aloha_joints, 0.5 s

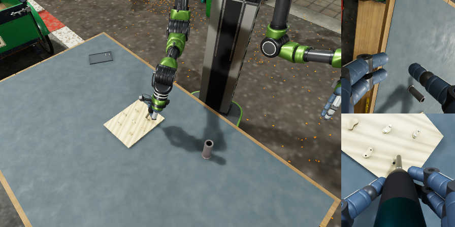R joints -16 19 80 -9 -75 160, 591 -146 125, -15 -41 -90, -84 -43 34, 22, tips 0 -21 144, 12 20 146, -12 18 146. L joints 68 1 112 70 -86 114, 401 543 257, 54 -8 -84, 82 -15 55, 26, tips 0 22 146, 12 -21 147, -12 -21 147. Torso joints 698. Base. Camera 1194 251 992, -56 -28 -78, -44 90 0
[1.194, 0.022, 1.953, 1.224, -1.501, 1.997, 0.20, 0.000, 0.022, 0.146, 0.012, -0.021, 0.147, -0.012, -0.021, 0.147, -0.275, 0.328, 1.393, -0.165, -1.309, 2.801, 0.18, 0.000, -0.021, 0.144, 0.012, 0.020, 0.146, -0.012, 0.018, 0.146, 0.698, 0.000, 0.000, 0.000]

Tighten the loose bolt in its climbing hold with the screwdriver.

[1.193, 0.024, 1.948, 1.223, -1.500, 1.995, 0.21, 0.000, 0.022, 0.146, 0.012, -0.020, 0.147, -0.012, -0.021, 0.147, -0.021, 0.154, 1.665, 0.330, -1.202, 2.614, 0.06, 0.000, -0.001, 0.136, 0.012, 0.002, 0.140, -0.012, 0.001, 0.140, 0.699, 0.000, 0.000, 0.000]
